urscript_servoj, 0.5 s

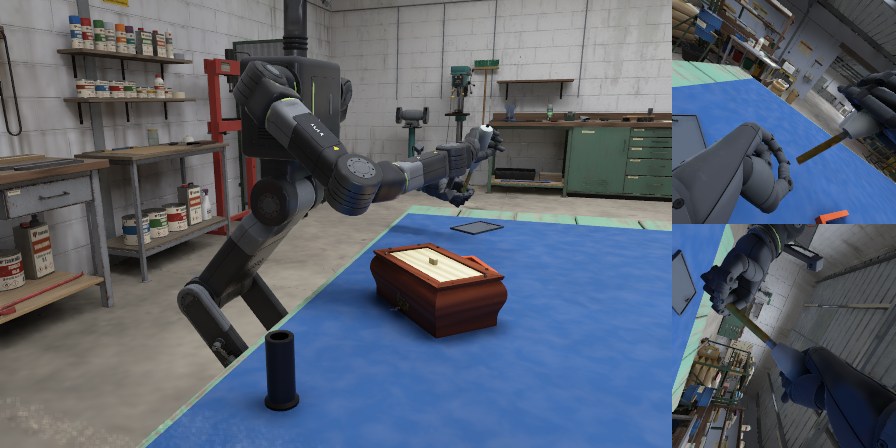R joints 53 20 -68 92 -37 9 20, 514 146 267, 79 60 -9, -55 77 31, 0, tips 17 67 115, 20 78 126, 4 42 122, -12 59 120, -28 65 109. L joints -17 15 2 123 39 -31 55, 426 180 131, 52 -80 -31, -84 -55 1, 0, tips 18 -41 106, 19 -53 107, 7 -45 63, -10 -43 56, -22 -42 51. Torso joints 310. Base. Camera 591 -1251 401, -35 91 -24, 93 36 -1
servoj([0.9303, 0.3478, -1.1848, 1.6123, -0.6394, 0.1606, 0.3418]) # right
rq_move(255) # right
set_thumb([0.017, 0.067, 0.115]) # right
set_index([0.020, 0.078, 0.126]) # right
set_middle([0.004, 0.042, 0.122]) # right
set_ring([-0.012, 0.059, 0.120]) # right
set_little([-0.028, 0.065, 0.109]) # right
servoj([-0.2885, 0.2608, 0.0436, 2.1446, 0.6837, -0.5437, 0.9684]) # left
rq_move(255) # left
set_thumb([0.018, -0.041, 0.106]) # left
set_index([0.019, -0.053, 0.107]) # left
set_middle([0.007, -0.045, 0.063]) # left
set_ring([-0.010, -0.043, 0.056]) # left
set_little([-0.022, -0.042, 0.051]) # left
set_torso([0.310])
set_base([0.000, 0.000, 0.0000])

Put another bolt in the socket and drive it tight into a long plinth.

servoj([0.9388, 0.3509, -1.1931, 1.6147, -0.6359, 0.1549, 0.3504]) # right
set_thumb([0.019, 0.085, 0.103]) # right
set_index([0.020, 0.073, 0.126]) # right
set_middle([0.005, 0.035, 0.118]) # right
set_ring([-0.012, 0.060, 0.120]) # right
servoj([-0.2949, 0.2481, 0.0436, 2.1623, 0.6685, -0.5556, 0.9729]) # left
set_thumb([0.020, -0.055, 0.098]) # left
set_index([0.023, -0.037, 0.093]) # left
set_ring([-0.011, -0.043, 0.056]) # left
set_little([-0.021, -0.042, 0.051]) # left
set_base([0.000, 0.000, -0.0001])
